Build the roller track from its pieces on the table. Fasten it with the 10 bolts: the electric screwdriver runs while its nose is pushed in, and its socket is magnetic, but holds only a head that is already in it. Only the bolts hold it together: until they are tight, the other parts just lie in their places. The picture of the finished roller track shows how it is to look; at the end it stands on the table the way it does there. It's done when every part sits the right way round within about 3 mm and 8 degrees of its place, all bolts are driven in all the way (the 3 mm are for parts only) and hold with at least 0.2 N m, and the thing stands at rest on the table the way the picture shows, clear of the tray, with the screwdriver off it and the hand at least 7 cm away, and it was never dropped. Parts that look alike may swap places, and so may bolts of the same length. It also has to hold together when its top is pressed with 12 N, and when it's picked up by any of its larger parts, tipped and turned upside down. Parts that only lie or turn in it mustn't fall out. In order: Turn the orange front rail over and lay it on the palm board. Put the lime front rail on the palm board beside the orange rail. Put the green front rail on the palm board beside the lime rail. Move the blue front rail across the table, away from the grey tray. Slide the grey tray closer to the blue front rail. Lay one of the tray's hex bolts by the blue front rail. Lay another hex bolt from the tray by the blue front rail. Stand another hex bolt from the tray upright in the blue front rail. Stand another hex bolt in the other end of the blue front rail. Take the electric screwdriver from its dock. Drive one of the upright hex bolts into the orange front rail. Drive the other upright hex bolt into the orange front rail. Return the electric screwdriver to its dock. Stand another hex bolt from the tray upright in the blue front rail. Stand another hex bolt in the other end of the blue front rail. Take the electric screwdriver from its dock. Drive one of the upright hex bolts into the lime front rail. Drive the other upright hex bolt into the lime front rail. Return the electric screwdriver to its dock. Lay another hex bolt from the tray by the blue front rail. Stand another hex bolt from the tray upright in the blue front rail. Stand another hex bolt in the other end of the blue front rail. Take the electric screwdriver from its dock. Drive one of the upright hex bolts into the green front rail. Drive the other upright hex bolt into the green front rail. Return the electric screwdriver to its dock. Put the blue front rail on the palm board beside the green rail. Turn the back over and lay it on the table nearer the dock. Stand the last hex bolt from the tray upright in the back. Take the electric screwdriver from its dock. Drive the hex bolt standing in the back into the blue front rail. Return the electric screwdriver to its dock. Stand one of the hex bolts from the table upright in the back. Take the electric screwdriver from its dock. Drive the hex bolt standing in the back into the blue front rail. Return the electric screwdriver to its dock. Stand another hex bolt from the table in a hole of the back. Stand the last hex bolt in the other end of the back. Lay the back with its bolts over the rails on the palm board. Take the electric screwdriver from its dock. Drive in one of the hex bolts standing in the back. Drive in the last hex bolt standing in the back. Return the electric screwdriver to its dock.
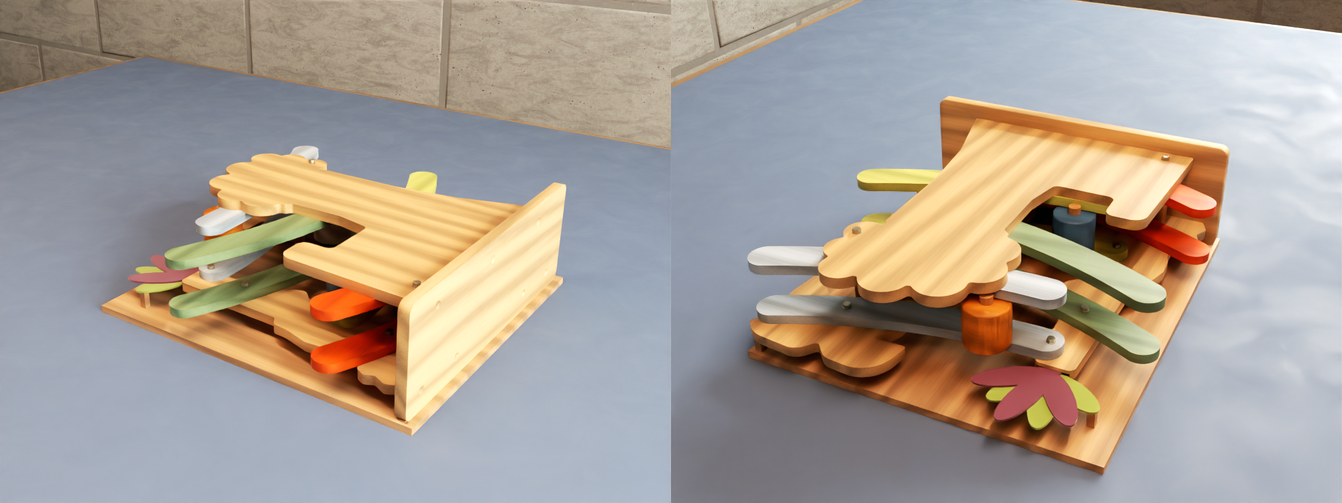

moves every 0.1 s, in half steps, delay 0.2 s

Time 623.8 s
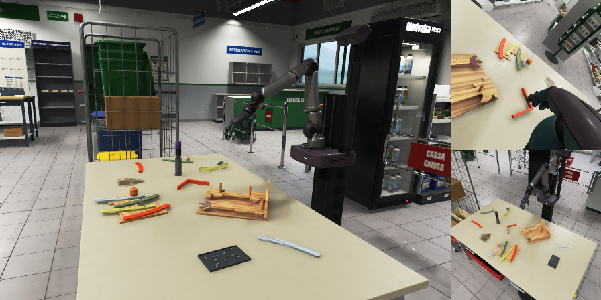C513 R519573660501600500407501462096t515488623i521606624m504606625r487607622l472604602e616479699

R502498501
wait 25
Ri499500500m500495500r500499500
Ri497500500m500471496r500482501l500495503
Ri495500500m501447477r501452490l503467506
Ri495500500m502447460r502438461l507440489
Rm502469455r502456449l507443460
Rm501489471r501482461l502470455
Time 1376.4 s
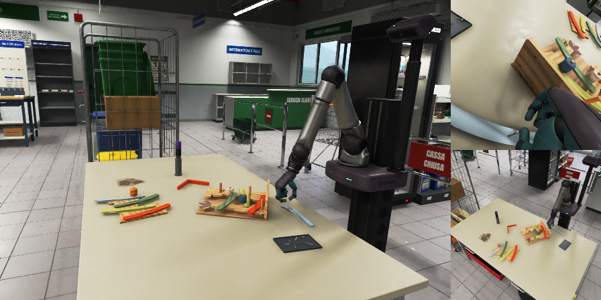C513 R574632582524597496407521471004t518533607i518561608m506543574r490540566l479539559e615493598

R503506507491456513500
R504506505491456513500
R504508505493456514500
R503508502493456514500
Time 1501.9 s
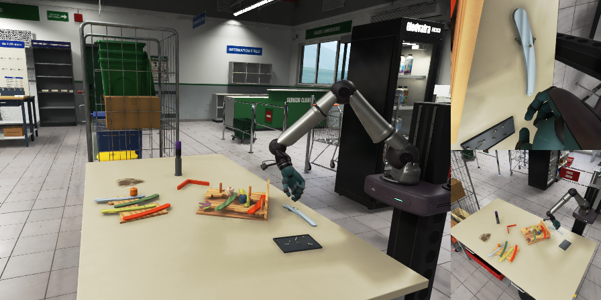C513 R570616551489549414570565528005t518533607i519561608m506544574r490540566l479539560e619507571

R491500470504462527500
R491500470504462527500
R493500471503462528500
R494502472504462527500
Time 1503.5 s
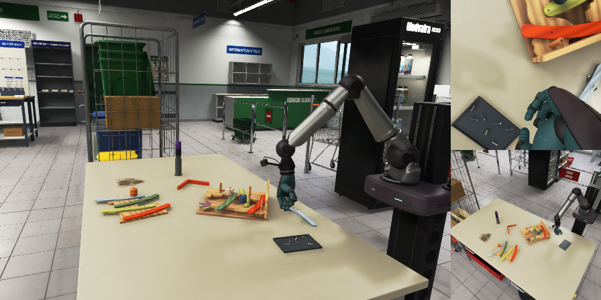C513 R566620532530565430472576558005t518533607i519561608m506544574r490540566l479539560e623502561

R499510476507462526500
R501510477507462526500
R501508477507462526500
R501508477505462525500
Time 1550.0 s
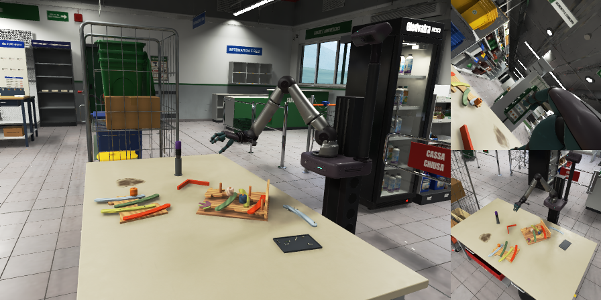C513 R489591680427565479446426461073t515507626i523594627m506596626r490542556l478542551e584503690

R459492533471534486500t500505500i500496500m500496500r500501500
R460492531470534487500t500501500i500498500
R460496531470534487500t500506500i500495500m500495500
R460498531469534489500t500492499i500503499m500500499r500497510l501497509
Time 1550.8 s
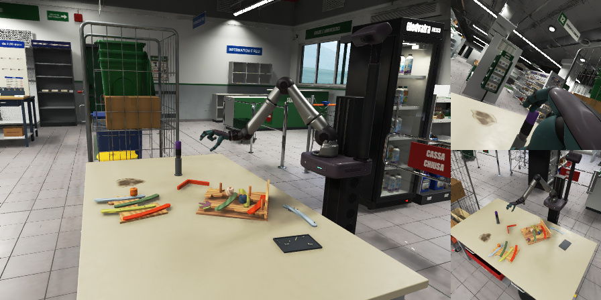C513 R474590691429568482430430514069t515507625i523592625m506590625r490540565l479539559e582505689

R469502525468532494500t500499500i500498500
R470502523468532494500
R470502523469534496500i500498500
R470502521469534496500
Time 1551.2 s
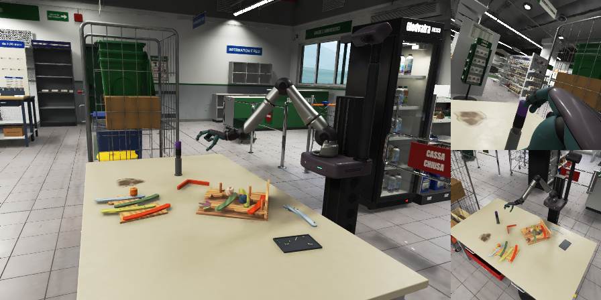C513 R469591696429568483432438540071t515504624i524590625m506590625r490540566l479539559e580506688

R468504520468534498500
R468506520467534500500
R468508520467534500500
R469508518467532502500
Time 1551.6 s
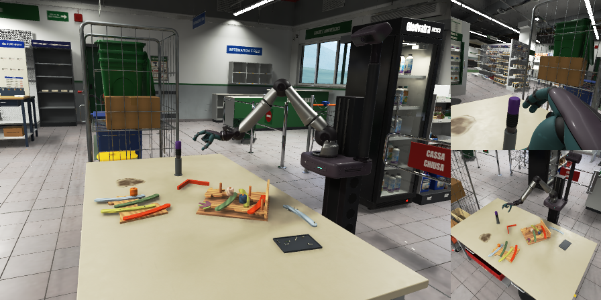C513 R463592699426566484441450564070t515504624i524590625m506590625r490540566l479539559e576508685

R468508515467532502500
R470510514468532505500
R468510512468532505500
R469514511467532507500e470530483
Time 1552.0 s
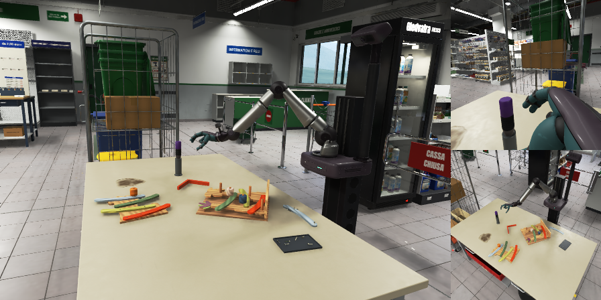C513 R457593703422562486456464582070t515504624i524590625m506590625r490540566l479539559e572512681

R467516510467532507500
R466518509467532510500
R462518506469532511500
R461518505471530512500
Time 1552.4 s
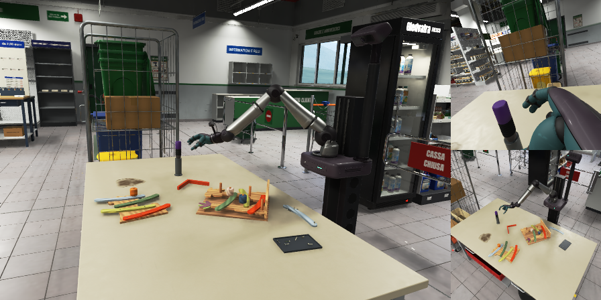C513 R450596705417555489474480595070t515504624i524590625m506590625r490540566l479539559e567517678

R461518505472526513500
R466518504476522511500
R476514501483516508500
R484506499489510505500
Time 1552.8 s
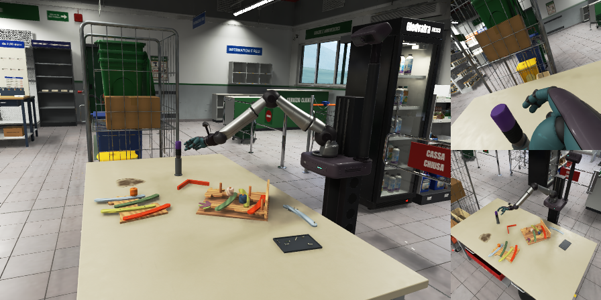C513 R443599706412548494491495599070t515504624i524590625m506590625r490540566l479539559e562525676

R492502497
R498498499
hold
hold
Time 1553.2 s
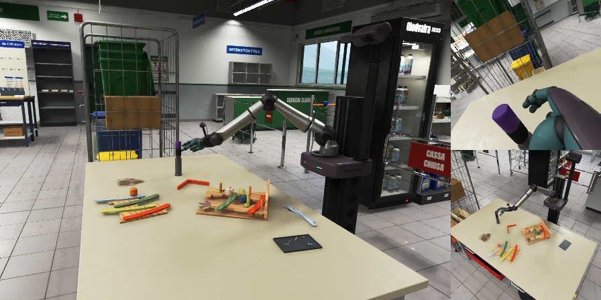C513 R441600705411546496496500600070t515504624i524590625m506590625r490540566l479539559e560527676

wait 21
R496498499
R486498500
R471498500
R460500500
R452500500
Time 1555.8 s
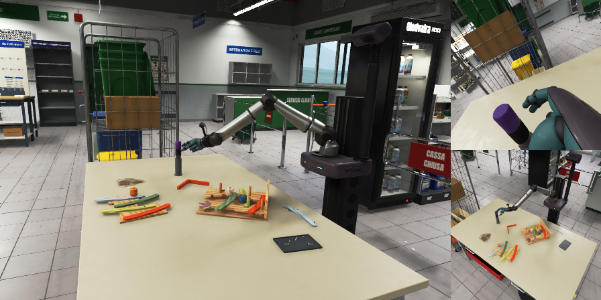C513 R439600706411546496495500600070t515504624i524590625m506590625r490540566l479539559e559529676

R451500499
R455498499
R463498497499500502500
R478498497
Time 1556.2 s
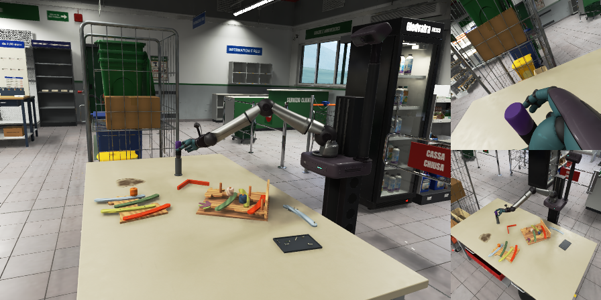C513 R431601706411546496495500600070t515504624i524590625m506590625r490540566l479539559e555538677

hold
R498498499
R498498499500500500500t500503500i500496500m500496500
Rt500512500i500487500m500488500
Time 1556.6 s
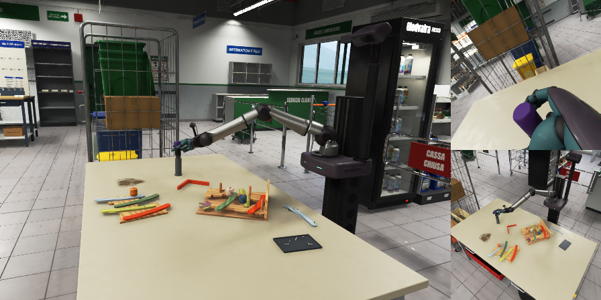C513 R427601705411546496496500600070t515504624i524590625m506590625r490540566l479539559e554541677

Rm500488500
R501498498t500502500i500499500m500499500
Rt500507500i500498500m500497500r500500499l500500499
Rt501511498i499495499m500495499r500500497l501500497
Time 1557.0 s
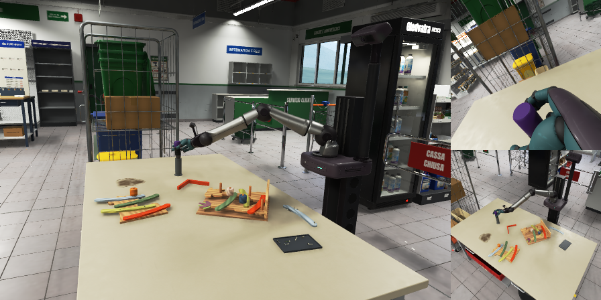C513 R427601706411546496496500600049t515515625i524578625m506579625r490540565l479539559e554541677

Rt501514498i499492499m500492499
Rt501511498i499493499m500493499r500500497l501501497
Rt499499501i501498501m500498501r500500503l500500503
Rt499498502i501498501m500497501
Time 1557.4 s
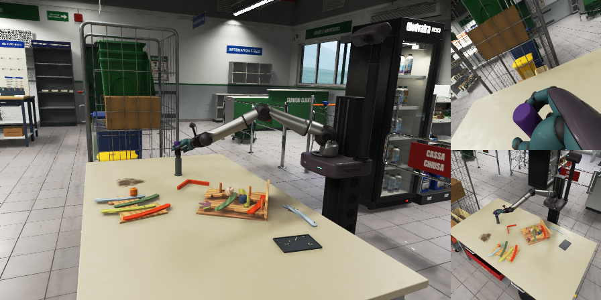C513 R426601706411546496496500600034t516525623i523574624m506574624r490540563l479539557e554541677

Rt499495501i501500501m500500501
Rt500503500i500498500m500498500r500500501l500501500
Rt501509498i499496499m500496499r500501498l500500498
Rt501512498i499494499m500495499r500500497l501500497
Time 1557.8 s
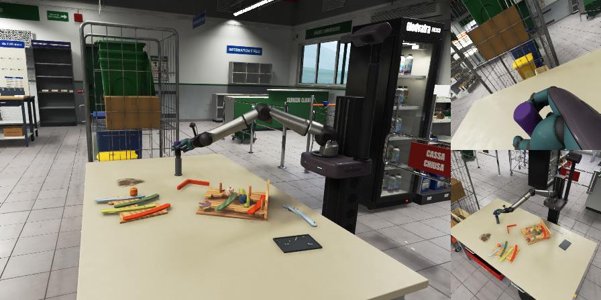C513 R427601705411546496496500600033t515524624i524572625m506572625r490540565l479539560e554541677

Rt501511498i499494499m500495499r500500497l501500497
Rt500507498m500496499r500500497
Rt500505498i500496499m500496499l500500498
Rt500504499m500496499r500501497l500500498
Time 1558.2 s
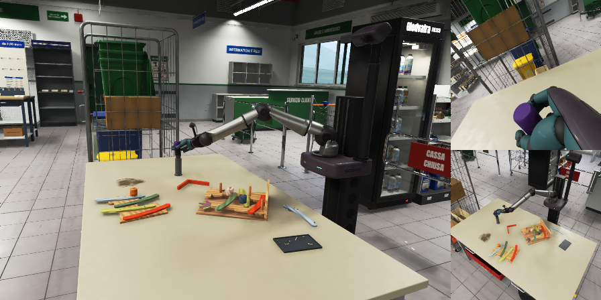C513 R426601705411546496496500600017t516534622i523566624m506567624r490541562l479539557e554541677

Rl500500498
Rt500503500i500499500r500501497l500501498
Rt500504499i500498500m500498500l500501498
Rr500501498l500501498
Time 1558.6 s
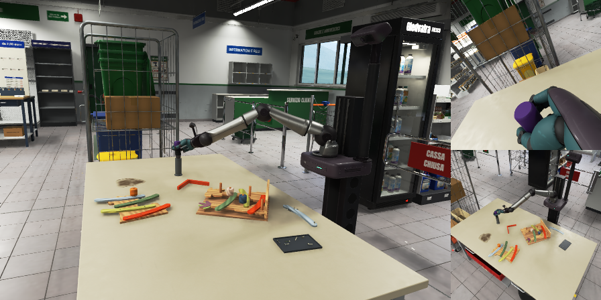C513 R426601705411546496496500600009t516538622i523562624m506563623r490542559l479539554e554541677

Rt500504499i500498500l500501498
Rm500498499r500501498
Ri500498500l500501499
Rt500504499m500497500
hold
Rt500505499i500498500
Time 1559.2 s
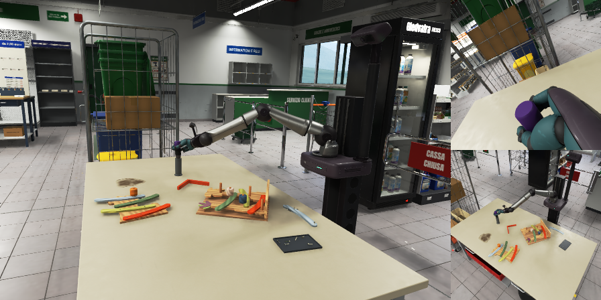C513 R426601705411546496496500600006t516539622i523560624m506561624r490543556l478542551e554541677

Ri500497500
Rt500506499m500498499
R503494499i499496499m500497499
R503486499t500507498
R503472499t501507498i499495499
R501450498
R502430497i500496499
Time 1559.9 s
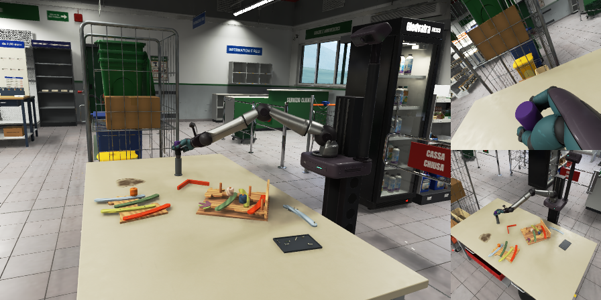C513 R426600705411546496496500600006t515539622i523560625m506560624r490543556l478542551e554540677

R502418497t502508498m500497499
R503412499
R504412501
R504414501i499496499
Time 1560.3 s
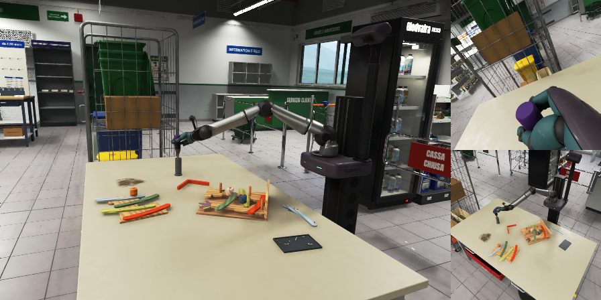C513 R426587705411546496496500600005t515540623i523560624m506560624r490543556l478542551e557534678

R506416499
R504426501
R503444499
R503462499
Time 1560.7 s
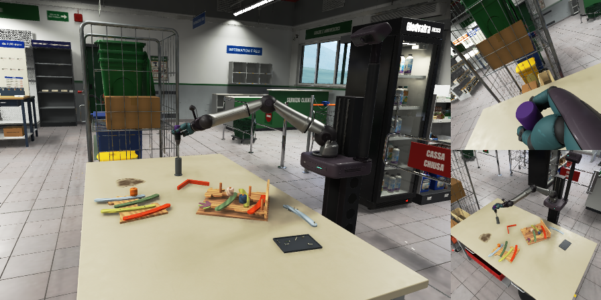C513 R426574705411546496496500600005t515540623i523560625m506560624r490543556l478542551e560529679

Rt503508498
hold
Rt503508497
hold
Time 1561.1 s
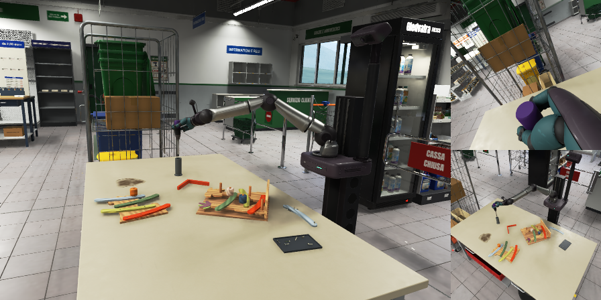C513 R426569705411546496496500600005t516540623i523560625m506560624r490543556l478542551e561527679

hold
Rt501507498
Ri500495499
hold
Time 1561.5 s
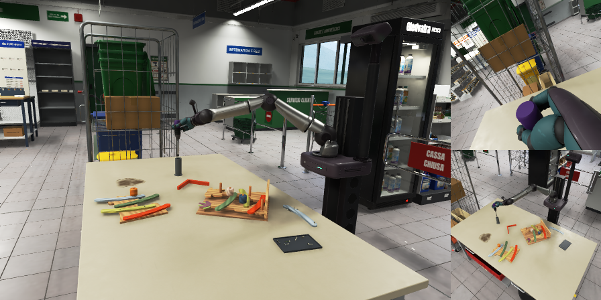C513 R426569705411546496496500600004t517541622i523560625m506559624r490543556l478542551e561527679

hold
hold
Rt502508497
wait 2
Rt502507498
hold
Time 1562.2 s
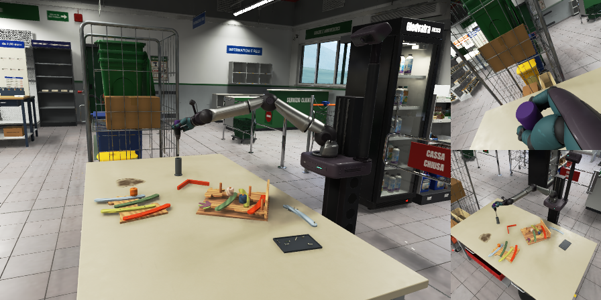C513 R426569705411546496496500600004t516540622i523560625m506559624r490543556l478542551e561527679

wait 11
Rt503508497
hold
hold
Rt502507498i499495498
hold
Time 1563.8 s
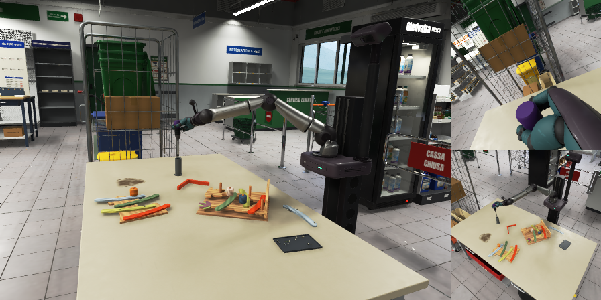C513 R426569705411546496496500600004t517541622i523559624m506559624r490543556l478542551e561527679

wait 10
Rt501508497
hold
hold
Rt501507498
hold
hold
Ri500496499
hold
hold
hold
hold
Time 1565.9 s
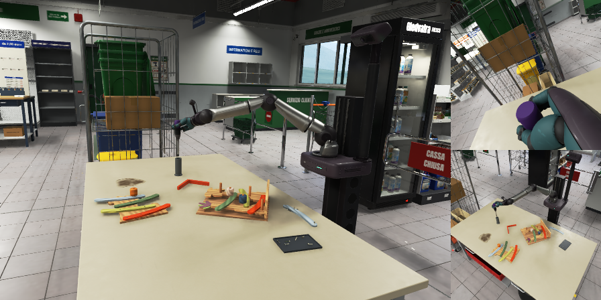C513 R426569705411546496496500600004t517541622i524559624m506559624r490543556l478542551e561527679

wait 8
R508494496
R513490492
R525484480499500497500
R541476467501502496500
R559474450501502496500
R574474434501502496500
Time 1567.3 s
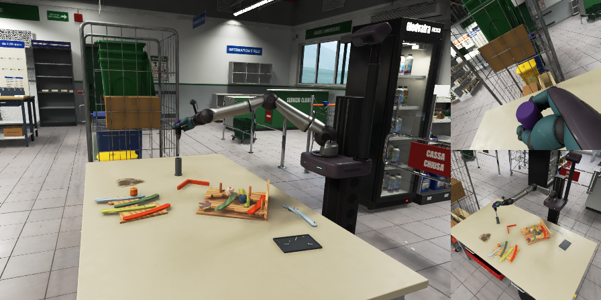C513 R428568703411546496496501600004t517541622i524559624m506559624r490543556l478542551e563523678

R586478425502502494500
R593480417500502493500
R595484414
R599488414501502496500
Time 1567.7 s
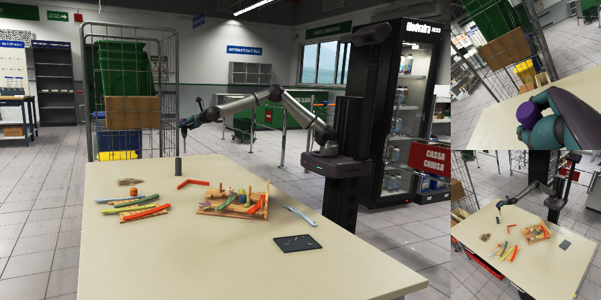C513 R441564692413549497497500600004t517541622i524559624m506559624r490543556l478542551e572510673

R602490414501502496500
R602492414501502496500
R600492413501500496500
R597494415501500496500
